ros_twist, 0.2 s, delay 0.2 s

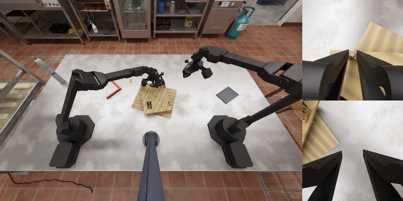R 398 -239 901, 13 11 -99, 65 -76 0, 30. L 400 -93 819, 11 -64 -76, -99 -15 -1, 11. Head 0 60. Camera -93 0 1412, 50 0 -87, 0 -100 0

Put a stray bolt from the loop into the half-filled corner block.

right_twist: {linear: {x: -0.031, y: 0.037, z: -0.015}, angular: {x: -0.10, y: -0.01, z: 0.56}}
right_gripper: {position: 0.030}
left_twist: {linear: {x: 0.022, y: 0.111, z: 0.098}, angular: {x: 0.13, y: 0.10, z: 0.19}}
left_gripper: {position: 0.017}
head: {pan: 0.00, tilt: 0.00}
